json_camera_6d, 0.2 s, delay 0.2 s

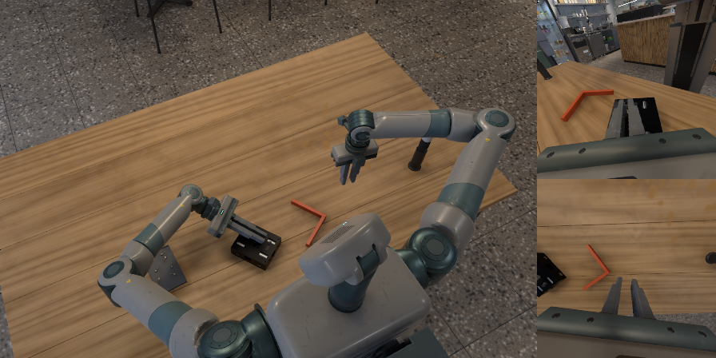R 253 0 1488, 0 56 83, 96 -23 16, 21. L -23 185 1485, 86 49 17, -34 78 -52, 8. Base. Camera 1403, 1 -56 -83
{"right": {"position": [0.253, 0.000, 1.488], "rotation": [-0.283, -0.792, 0.541, 0.959, -0.231, 0.164], "gripper": 0.021}, "left": {"position": [-0.023, 0.185, 1.485], "rotation": [0.384, -0.387, -0.838, -0.344, 0.783, -0.519], "gripper": 0.008}, "base": [0.000, 0.000, 0.000]}

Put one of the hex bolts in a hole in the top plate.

{"right": {"position": [0.253, 0.000, 1.488], "rotation": [-0.283, -0.792, 0.540, 0.959, -0.232, 0.163], "gripper": 0.021}, "left": {"position": [-0.024, 0.186, 1.488], "rotation": [0.330, -0.424, -0.843, -0.343, 0.778, -0.526], "gripper": 0.000}, "base": [0.000, 0.000, 0.000]}
